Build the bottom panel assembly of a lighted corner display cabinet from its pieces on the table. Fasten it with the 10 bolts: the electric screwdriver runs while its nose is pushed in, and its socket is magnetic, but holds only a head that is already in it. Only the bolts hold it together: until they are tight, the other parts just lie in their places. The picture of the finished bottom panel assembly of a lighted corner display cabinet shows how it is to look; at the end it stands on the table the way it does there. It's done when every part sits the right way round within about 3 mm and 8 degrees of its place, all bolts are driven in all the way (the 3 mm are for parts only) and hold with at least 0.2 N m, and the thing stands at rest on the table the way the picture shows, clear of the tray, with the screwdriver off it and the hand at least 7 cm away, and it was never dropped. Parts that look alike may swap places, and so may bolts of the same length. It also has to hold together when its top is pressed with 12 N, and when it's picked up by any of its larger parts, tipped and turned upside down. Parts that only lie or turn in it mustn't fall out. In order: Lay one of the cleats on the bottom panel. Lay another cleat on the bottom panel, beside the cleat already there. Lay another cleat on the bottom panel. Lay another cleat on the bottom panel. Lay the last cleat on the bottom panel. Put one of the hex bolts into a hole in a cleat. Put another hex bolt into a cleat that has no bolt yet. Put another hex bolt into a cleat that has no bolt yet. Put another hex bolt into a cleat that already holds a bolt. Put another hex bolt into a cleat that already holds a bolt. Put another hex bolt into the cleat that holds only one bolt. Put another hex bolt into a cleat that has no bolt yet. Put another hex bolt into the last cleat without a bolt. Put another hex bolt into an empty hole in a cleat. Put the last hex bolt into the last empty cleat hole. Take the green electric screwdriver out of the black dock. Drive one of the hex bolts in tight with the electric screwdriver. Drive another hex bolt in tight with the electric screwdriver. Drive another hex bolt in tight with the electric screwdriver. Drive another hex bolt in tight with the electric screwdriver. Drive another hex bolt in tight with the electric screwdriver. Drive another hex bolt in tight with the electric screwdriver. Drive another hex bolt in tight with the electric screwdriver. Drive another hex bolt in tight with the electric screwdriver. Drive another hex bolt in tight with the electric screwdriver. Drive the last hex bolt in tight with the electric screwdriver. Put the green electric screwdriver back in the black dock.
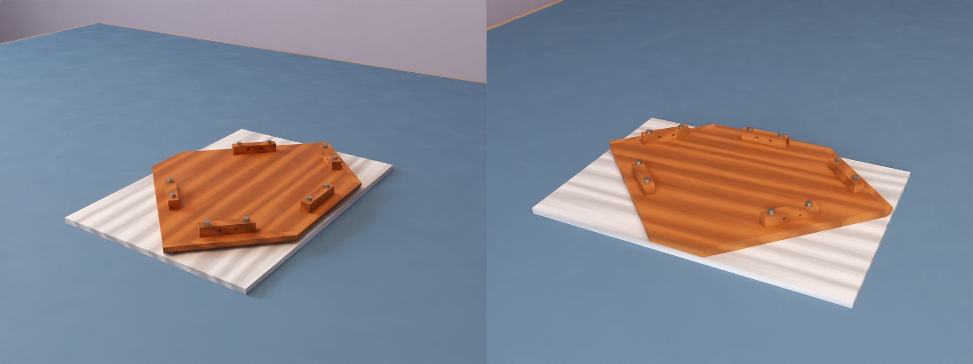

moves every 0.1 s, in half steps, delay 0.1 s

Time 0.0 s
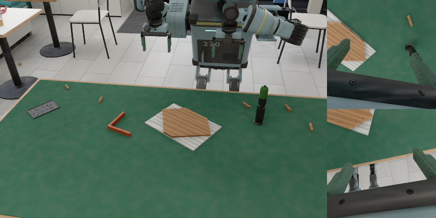C536 R488671602500600500402500518110e455614672 L570677591499600499598501482110e643648588

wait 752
B500499500
B501495500
B503490500
B504485500
B505481500
B505477500
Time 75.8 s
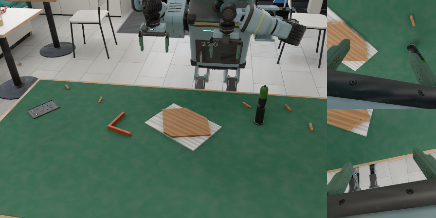C536 R484671602500600500402500518110e451614671 L566677590499600499598501482110e639648588

B506473500
B507470500
B508468500
B509466500
B509464500
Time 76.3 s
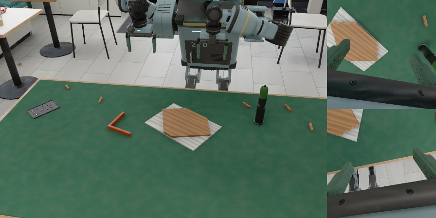C536 R469671601500600500402500518110e436614671 L550677590499600499598501482110e624648587

B509463500
B509464500
B508464500
B508465500
B508467500
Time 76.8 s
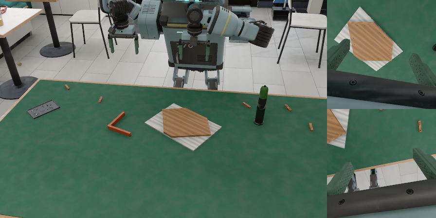C536 R448671599500600500402500518110e415614669 L530677588499600499598501482110e603648585

B508470500
B507473500
B506476500
B505480500
B503484500
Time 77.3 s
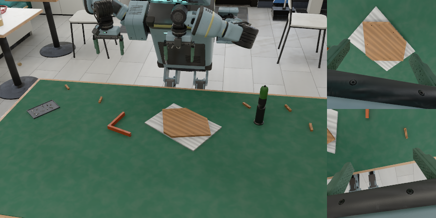C536 R431671598500600500402500518110e398614668 L513677587499600499598501482110e586648584

B502489500
B502494500
hold
hold
hold
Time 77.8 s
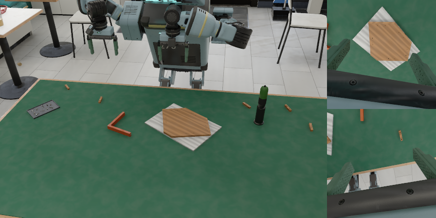C536 R426671598500600500402500518110e393614668 L507677587499600499598501482110e581648584

hold
hold
hold
hold
hold
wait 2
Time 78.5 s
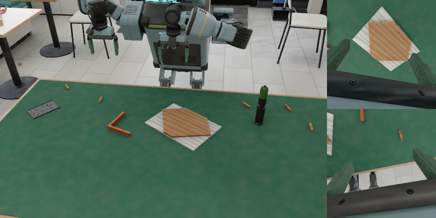C536 R426671598500600500402500518110e393614668 L508677587499600499598501482110e581648584

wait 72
R498500499
R494500500500502500500
R487500502499504502500
R478498504497506503500e498496514
R469498505497508503500
R460498507497510503500e497498522
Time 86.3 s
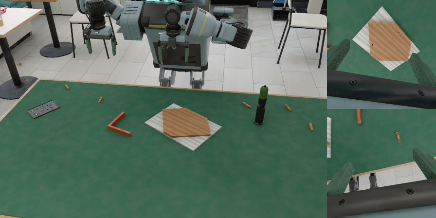C536 R422671599499600499402499521110e393614670 L508677587499600499598501482110e581648584

R451500508496512505500
R445498510496514505500e494498532
R439500515496516505500e495496536
R433500519496518507500e494498540
R428502524494520506500e493504544
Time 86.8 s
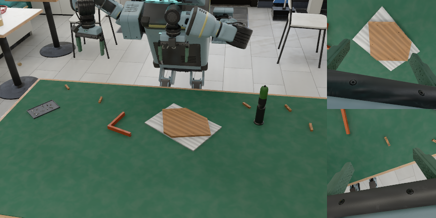C536 R407671602494600496406496534110e391614678 L508677587499600499598501482110e581648584

R422504529494522505500e492506546
R419508534496522505500e492508548
R419510538496522505500e490512547
R420516543497522503500e489516549
R421520547497522503500e491518550
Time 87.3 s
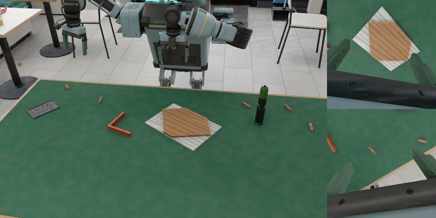C536 R388673610489599493414494551110e388616690 L508677587499600499598501482110e581648584

R424526550498522501500e491522550
R430532552498520501500
R433538555498520499500
R437544556499520498500
R444548554501518498500
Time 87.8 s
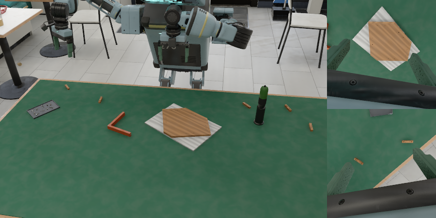C536 R366682625488599492428497569110e385624704 L508677587499600499598501482110e581648584

R453552551501516498500e491530535
R460556548501514496500e490536533
R467560546502512494500e491540529
R473562542504510495500e490540526
R478560537503510497500e489540522
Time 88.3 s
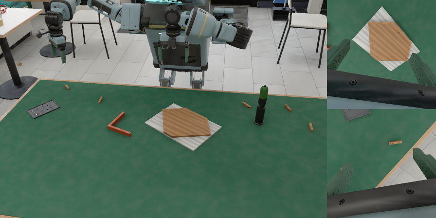C536 R354697639491599494438499578110e382633714 L508677587499600499598501482110e581648584

R484560531501508496500e492538519
R492560527502506494500e493538515
R494556525504504495500e492536512
R496552520504504495500e493532508
R499548516e494530506
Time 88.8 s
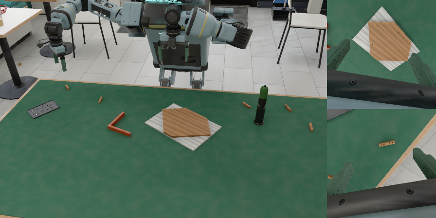C536 R351713647496600497443500582110e380644719 L508677587499600499598501482110e581648584

R502544513503502497500e494528505
R503538511503502497500e495522503
R503534509503500497500e496520501
R502528507
R503524505501500498500e498514501
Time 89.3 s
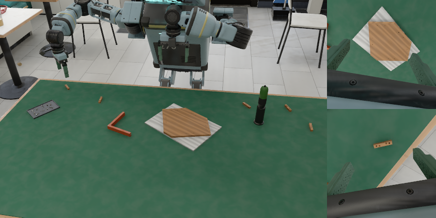C536 R352724650499600499444500583110e379651720 L508677587499600499598501482110e581648584

R503518503501500498500
R502510501
R502506501
hold
hold
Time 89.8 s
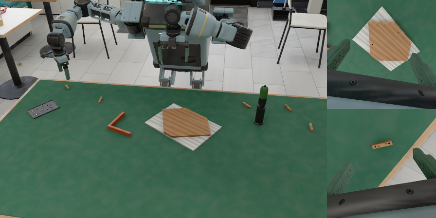C536 R352728650500600499444500583110e378653720 L508677587499600499598501482110e581648584

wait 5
R499502502500500500493
R498508501
R498518501502500501476
R501528502
R502534501500500500482
R500536500
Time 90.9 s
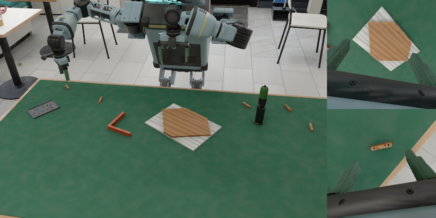C536 R352732651500600500444499583085e378653719 L508677587499600499598501482110e581648584

R500540500500500500496e494514492
R502542501
R501538498
R501528498
R501516498
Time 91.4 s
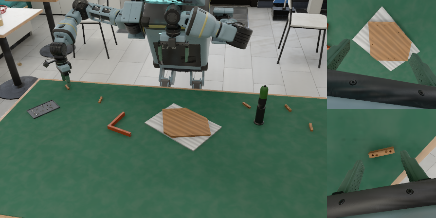C536 R352742651500600500444500583068e376656717 L508677587499600499598501482110e581648584

R500508500
hold
hold
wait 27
R500502500
R498506499
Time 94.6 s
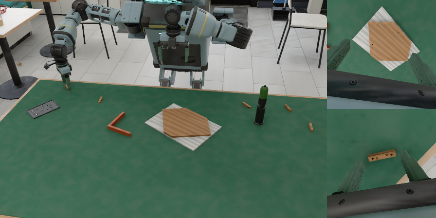C536 R352745650500600500444500583068e376656716 L508677587499600499598501482110e581648584

R496512501
R496516501
R496516501
R498512499
hold
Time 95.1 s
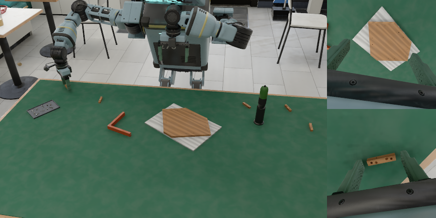C536 R351748651500600500444500583068e375657715 L508677587499600499598501482110e581648584

hold
R500500500500498500472
hold
hold
hold
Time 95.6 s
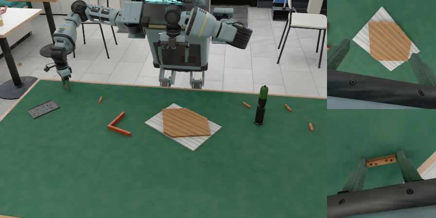C536 R351748651500600500443500582051e375658714 L508677587499600499598501482110e581648584

hold
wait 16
R500494500 L500502500501498502500
R500486500 L499504498500494506495e514492502
R507476498499500498500e503496509 L499506498503488511500e527486506
R516466495499498496500 L499510498504484516495e536490507
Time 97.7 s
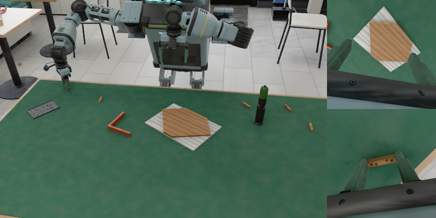C536 R351746650500600500443500582051e375657715 L507677586496600499599504485105e582648584

R536462486499494489500 L499514496506480521500
R554458473496492484500 L496512493508476523494
R574462462494490477500 L496516493509476524500
R588466458494488473500 L496516493511476524495e543528503
R595470456492486472500 L496518493511476524500
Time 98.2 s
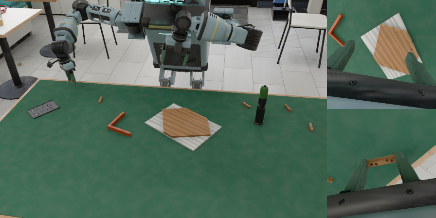C536 R366736644514599497438511578051e376657716 L507681585475597504597524507089e593651585

R596470452492486472500 L496518493511476524495
R595470449492486470500 L497516491513476525500
R595472449490486470500 L497518491516478524495
R595472449488486471500 L496518493516478524500
R597472448487488473500 L495516494516478522495
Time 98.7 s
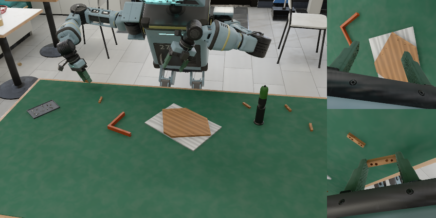C536 R392728630541591493434535567051e374661710 L506686583453588508585543532079e604661586

R597472450487488473500 L498516493518478522500
R597474450486488471500 L498516493520480523495
R595476448486488471500 L499516491520480523500
R594478447485488473500 L499516491520482523494
R593478449485490473500e495522448 L498518493522482523500
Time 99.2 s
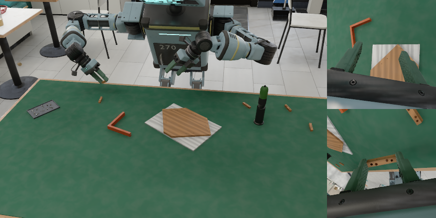C536 R419721616564576488439559554051e371667699 L505690581433574511566551556063e613671590

R594476451483490472500 L498516493523482522495
R596476452483492472500 L500516492523484522500
R598480454483492472500e503530442 L500518492525486522495
R596480452481492473500 L500514492525486522500
R592480451481494473500 L500516492525486522495
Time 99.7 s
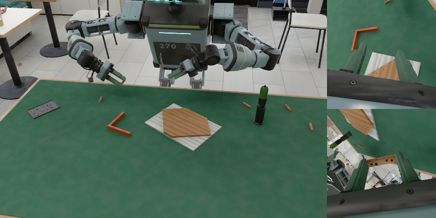C536 R445714603582555485453580538051e370675684 L505695579418555514545548575053e621681595

R592482451482494471500e514540433 L499516491527488521500
R593482449481494473500 L498514493527490521495
R595482448481496473500 L500514494527490521500
R596482446479496473500 L500514492527492521495
R594484447479496473500 L500516492527492521500
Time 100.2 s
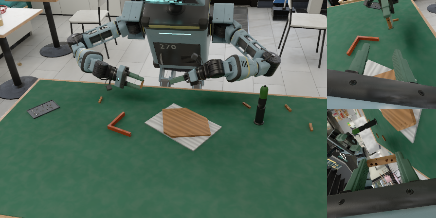C536 R469710590593532483472593522051e376687664 L505699577408536516529536589043e624693600

R591484448481498473500e551562434 L500516492529494521494
R584488452482500476500 L502516494529494521500
R574492456484500478500e564574455 L502516494529496521496
R554496466486500483500 L500514494527498521500
R533498481491502489500 L500512494524498518500
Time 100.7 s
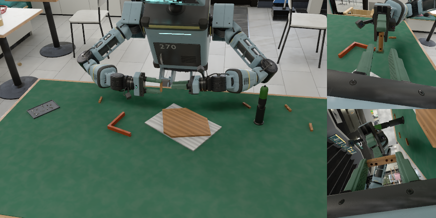C536 R494706576598504483496600503051e391705647 L505704575402510517519512597028e624706606

R515498492495502494500 L501508496517498512500
L501506498510500507500
L501504498505500504500
L498502499501500502503
R500500500
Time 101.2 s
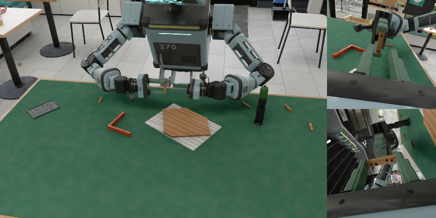C536 R497706574598500481500600500051e396711645 L505706574401499517517502598028e621713610

L500500500500500500496
hold
hold
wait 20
L494500500
L487500502502502499500
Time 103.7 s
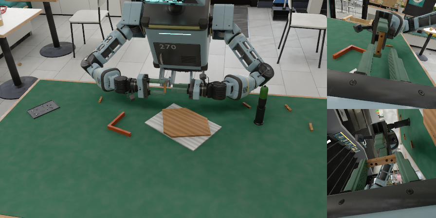C536 R497706574598500482500600500051e396710645 L505706573401499517517502598027e621713610

L479502502e488492486
L471502499503500497500
L470502501
L474500503
L480500502
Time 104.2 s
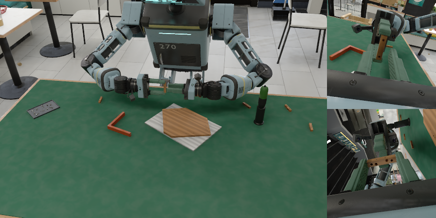C536 R497706574598500482500600500051e396710645 L499706574402500518518500598027e618712606

L487500502
L493500502
hold
hold
L500500500500500500473
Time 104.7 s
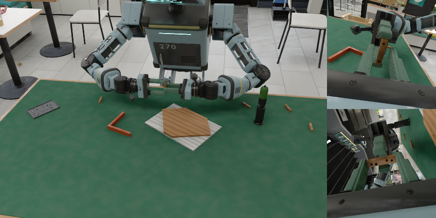C536 R497706574598500482500600500051e396710645 L496706574402500518518500598027e615712605

hold
hold
hold
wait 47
R500500500500500500517
hold
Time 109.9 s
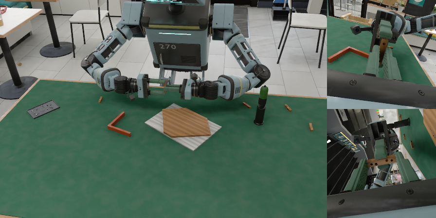C536 R497706574598500482500600500051e396710645 L496706574402500518518500598010e615712605

hold
hold
R498500499
R489500501 L501500498
R477500506 L503502497501500496500
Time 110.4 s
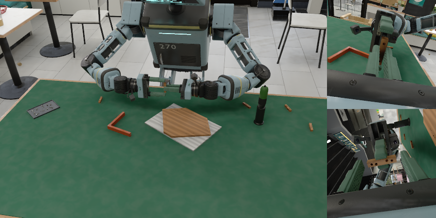C536 R497706574598500482500600500068e396710645 L496706574402500518518500598010e615712605

R464498510502500501500 L507504492501500490500
R455500511506500502500e481498530 L512508487499500483500
R450502514510500507500 L516512482497500476500
R449504518515500511500 L518516476499500470500
R450506520522502517500 L519518472500500466500
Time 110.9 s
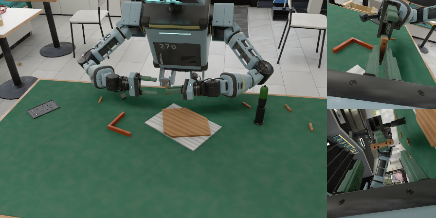C536 R485706577598505481496600506068e390708651 L499708571403515518518498598010e618706603

R451508523527502521500 L518520470498498464500
R455508524529504521500 L518520470497498463500
R456510522529504521500 L519520470497498463500
R456510522527506521500 L521522471498498464500
R456512522527508521500 L519524470498498464500
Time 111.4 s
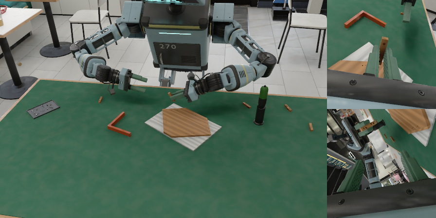C536 R472708583594528482478592531068e380695658 L504713563413546516515494599010e618691596

R454514520527508523500 L519524470497498463500
R454514520527508523500 L522524469497496463500
R456516522527510523500 L524524470498496466500
R455516524527512523500 L523524472498498466500
R453516523527514523500 L523524472497496463500
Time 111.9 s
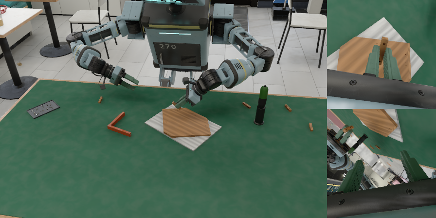C536 R461712589586549484466577553068e375685664 L509720555430570513510492599010e613681590

R453516523525514522500e490468520 L521526471495496463500
R454516521523514522500 L521526471496496465500
R454518521522516523500 L521526471496496465500
R453520523522516523500 L524526470496496465500e457470485
R453518523522518523500 L524526470495496463500
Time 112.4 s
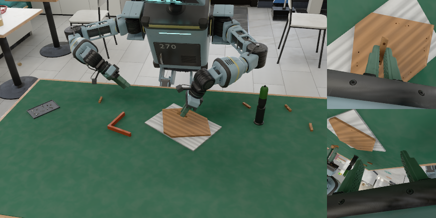C536 R447717596569571487461552576068e372677670 L516727546460591507503493600010e603673586

R454518521520518523500 L524526470494496465500
R454520521520518525500 L523528472494496465500
R453520523520520525500 L523526472495496467500
R453520523518522524500 L520528475496496472500
R453522523516522524500 L516532482496496480500
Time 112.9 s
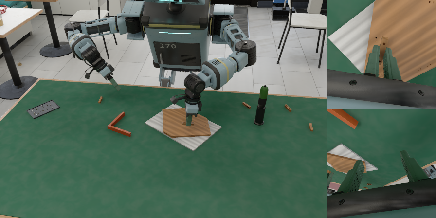C536 R434722602549587491468528591068e371674675 L523735538491600502498498600010e590668583

R451522523516522524500 L512532489496498486500
R451524523513522525500 L506530495
R451526523513522525500 L500526500499500498500
R453526523513522525500 L500518500
R451526523511524526500 L500510500
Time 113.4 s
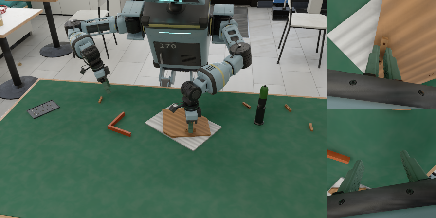C536 R422728608529596495482511598068e371672679 L525742536500600500496500600010e585671582

R451524523509524526500
R454524521508522523500
R461530519506520521500 L500500500
R470536516505516518500
R481538509503508511500
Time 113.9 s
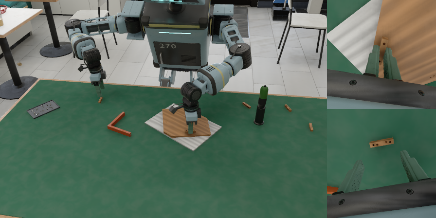C536 R409737614505600500504500600068e370673682 L525744536500600500496500600010e585672582

R491536503501504504500
R496528501
R500516500
hold
hold
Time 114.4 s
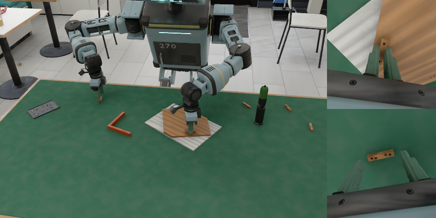C536 R407744615501600501507499600068e371675681 L525744536500600500496500600010e585672582

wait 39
L500502500
L498504499
L496508499499500498500
L498508499
L500506500
